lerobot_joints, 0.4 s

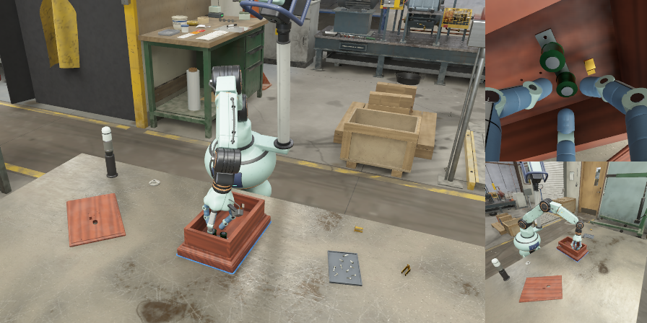R joints -23 40 73 -16 62 84, 539 193 80, 0 -18 -98, 60 -79 15, 32, tips 0 -24 146, 21 12 147, -20 11 147. Torso joints 180. Base. Camera 1579 724 907, -82 -34 -45, -39 92 2
{"j1.pos": -23.3, "j2.pos": 39.6, "j3.pos": 72.7, "j4.pos": -15.7, "j5.pos": 62.3, "j6.pos": 84.1, "grip.pos": 22, "thumb_x.pos": 0.0, "thumb_y.pos": -24.2, "thumb_z.pos": 146.4, "index_x.pos": 21.4, "index_y.pos": 11.5, "index_z.pos": 147.3, "middle_x.pos": -20.1, "middle_y.pos": 11.4, "middle_z.pos": 146.7, "t1.pos": 180.0, "forward.pos": 0.0, "left.pos": 0.0, "turn_left.pos": 0.0}

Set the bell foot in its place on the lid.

{"j1.pos": -23.5, "j2.pos": 39.2, "j3.pos": 72.0, "j4.pos": -15.6, "j5.pos": 63.4, "j6.pos": 84.0, "grip.pos": 22, "thumb_x.pos": 0.0, "thumb_y.pos": -23.6, "thumb_z.pos": 146.4, "index_x.pos": 20.4, "index_y.pos": 11.7, "index_z.pos": 147.0, "middle_x.pos": -20.4, "middle_y.pos": 11.6, "middle_z.pos": 146.9, "t1.pos": 180.0, "forward.pos": 0.0, "left.pos": 0.0, "turn_left.pos": 0.0}
